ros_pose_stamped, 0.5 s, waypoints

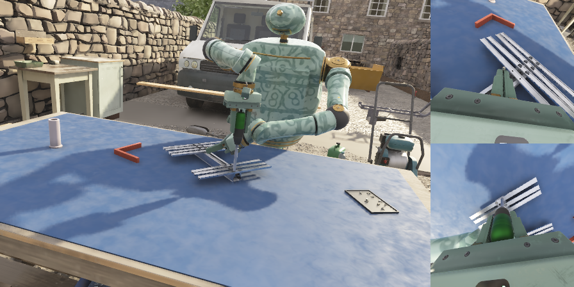R 616 -23 188, 0 0 -100, 55 -83 0, 34. L 507 -157 54, 6 -86 -50, -100 -7 0, 2. Base. Camera 1591 231 457, -90 -31 -31, -35 93 9
right_pose: {position: {x: 0.6165, y: -0.0233, z: 0.1879}, orientation: {x: -0.957, y: -0.289, z: -0.002, w: 0.001}}
right_gripper: {position: 0.0345}
left_pose: {position: {x: 0.5073, y: -0.1570, z: 0.0542}, orientation: {x: 0.634, y: -0.591, z: 0.366, w: 0.339}}
left_gripper: {position: 0.0016}
base: {forward: 0.0000, left: 0.0000, turn_left: 0.000}

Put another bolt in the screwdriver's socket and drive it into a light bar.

right_pose: {position: {x: 0.6161, y: -0.0231, z: 0.1848}, orientation: {x: -0.956, y: -0.293, z: -0.001, w: 0.001}}
right_gripper: {position: 0.0245}
left_pose: {position: {x: 0.5066, y: -0.1569, z: 0.0502}, orientation: {x: 0.634, y: -0.591, z: 0.366, w: 0.339}}
left_gripper: {position: 0.0000}
base: {forward: 0.0000, left: 0.0002, turn_left: 0.000}
